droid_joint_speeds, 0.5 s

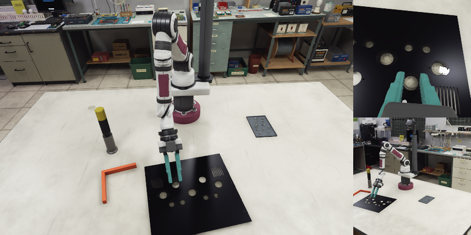R joints 16 41 133 -19 -41 15, 425 -48 40, 65 12 -75, 18 -98 0, 23. Camera 883 -28 675, -78 -1 -62, 2 100 -3

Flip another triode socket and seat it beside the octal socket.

[0.00, 0.08, -0.03, 0.05, -0.06, -0.03, 1.00]
